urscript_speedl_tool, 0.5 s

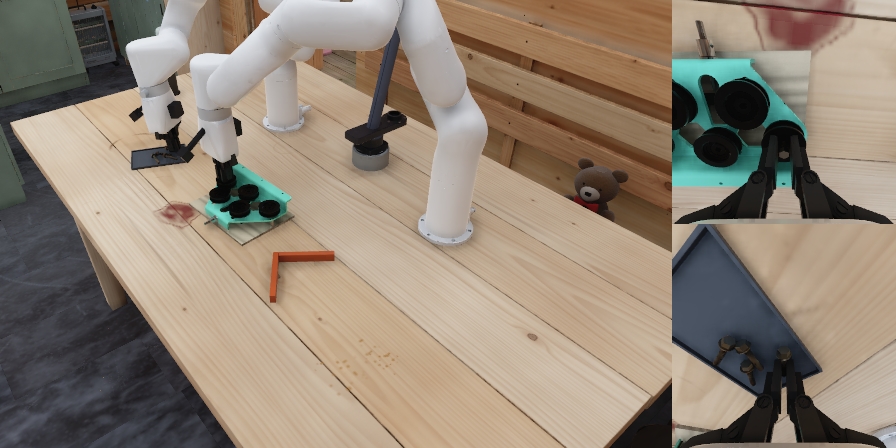R -451 779 1356, 14 99 -4, 33 0 95, 5. L -272 736 1151, 1 100 0, -69 1 73, 13. Camera 810, 0 62 79, 100 0 0

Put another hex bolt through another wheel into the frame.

speedl(in_tool([-0.002, 0.000, -0.009, 0.00, 0.00, 0.00]), a=5) # right
rq_move(255) # right
speedl(in_tool([0.000, 0.000, -0.009, 0.00, 0.00, 0.00]), a=5) # left
rq_move(185) # left
